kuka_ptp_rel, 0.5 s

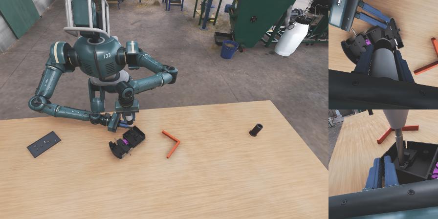R joints 65 20 -96 96 -25 -4 -89, 441 164 67, 24 95 -20, 97 -25 0, 7. L joints 95 39 -80 95 -85 102 -123, 477 170 185, 0 0 -100, 1 100 0, 37. Torso joints 289. Base. Camera 1007 234 863, -64 15 -75, 15 99 6

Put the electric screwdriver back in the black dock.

R: GRIP(8.6)
L: PTP_REL {A1 -0.30, A2 -0.02, A3 -0.15, A4 -0.15, A5 -0.30, A6 -0.29, A7 -0.19}
L: GRIP(1.3)
